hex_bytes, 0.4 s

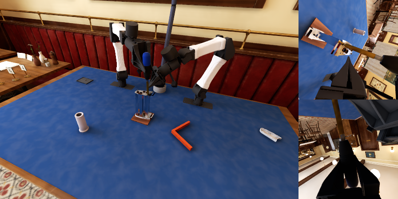R 3 243 573, 50 18 -85, 87 -8 49, 34. L 13 358 618, -79 59 -16, -58 -81 -11, 0. Camera 560, 2 58 81, 100 -4 0

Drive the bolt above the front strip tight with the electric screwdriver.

80989A7F582C7F96F8AEB800800800800800800FFF
